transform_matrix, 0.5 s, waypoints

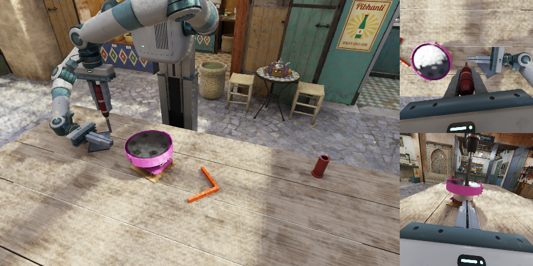R 540 -36 85, 0 100 -10, 100 0 -1, 3. L 531 -19 263, 0 0 -100, 16 -99 0, 30. Base. Camera 1125 577 698, -76 -26 -59, -33 94 2
right matrix: 0.006 1.000 -0.003 0.540 0.099 0.003 0.995 -0.036 0.995 -0.007 -0.099 0.085; gripper: 0.003
left matrix: 0.988 0.157 -0.002 0.531 0.157 -0.988 -0.001 -0.019 -0.003 0.001 -1.000 0.263; gripper: 0.030
base: 0.000 0.000 0.000

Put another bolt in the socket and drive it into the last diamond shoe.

right matrix: 0.006 1.000 -0.003 0.540 0.100 0.003 0.995 -0.036 0.995 -0.007 -0.100 0.085; gripper: 0.005
left matrix: 0.966 0.259 0.000 0.531 0.259 -0.966 -0.009 -0.026 -0.002 0.008 -1.000 0.236; gripper: 0.020
